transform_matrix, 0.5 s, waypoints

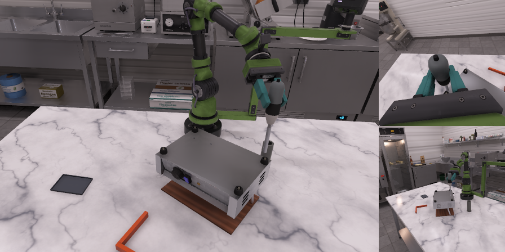R 395 175 364, 83 24 -51, 27 -96 0, 36. Camera 1017 -8 666, -85 -4 -53, -6 100 2
matrix: 0.487 0.275 0.829 0.395 0.136 -0.962 0.239 0.175 0.863 -0.003 -0.505 0.364; gripper: 0.036

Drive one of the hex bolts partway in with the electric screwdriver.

matrix: 0.511 0.257 0.820 0.391 0.134 -0.966 0.220 0.173 0.849 -0.003 -0.528 0.354; gripper: 0.000
